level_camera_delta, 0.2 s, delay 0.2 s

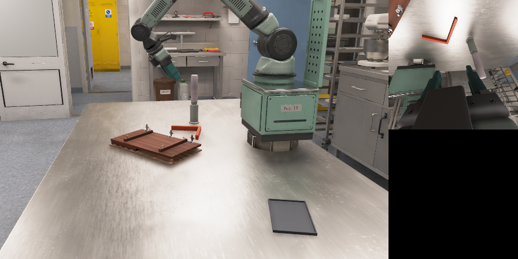R -84 196 1419, 53 82 23, -40 0 92, 62. Camera 443, 0 29 96, 100 0 0

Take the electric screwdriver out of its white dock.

R515491525498535506500
